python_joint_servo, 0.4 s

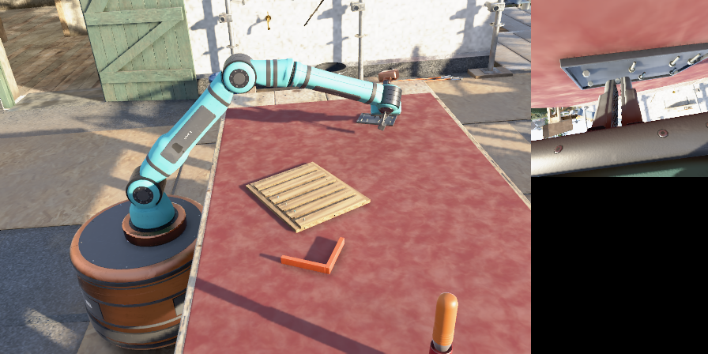R joints -1 40 69 55 72 -100, 1032 192 25, 9 77 -63, -99 12 0, 6. Base. Camera 611 -1668 832, -4 87 -49, 100 0 -8
arm.servo_j([-0.018, 0.691, 1.210, 0.954, 1.258, -1.754])
arm.gripper.move(0.006)
base.move(0.000, 0.000, 0.000)

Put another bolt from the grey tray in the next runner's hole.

arm.servo_j([0.041, 0.544, 1.371, 0.831, 1.256, -1.756])
arm.gripper.move(0.000)
